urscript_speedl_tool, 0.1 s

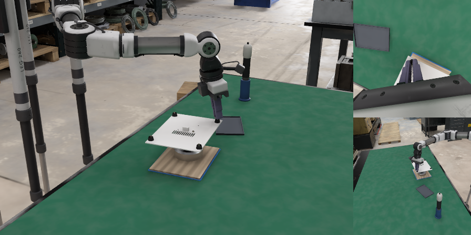R 121 545 1264, 16 98 5, 30 0 -95, 6. Base. Camera 670, 0 40 92, 100 1 0

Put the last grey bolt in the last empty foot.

speedl(in_tool([0.004, 0.000, 0.000, -0.03, -0.36, 0.00]), a=5)
rq_move(243)
set_base([0.000, 0.000, 0.00])
